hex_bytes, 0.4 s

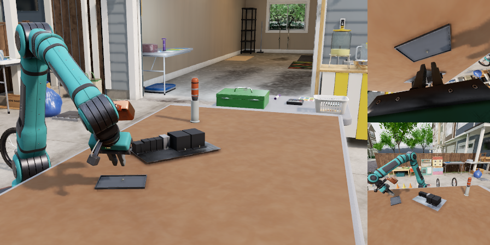R -196 400 1103, 10 79 60, -99 0 16, 14. Camera 475, 0 25 97, 100 0 0

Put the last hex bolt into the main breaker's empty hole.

84580088F8057F17FDDF6
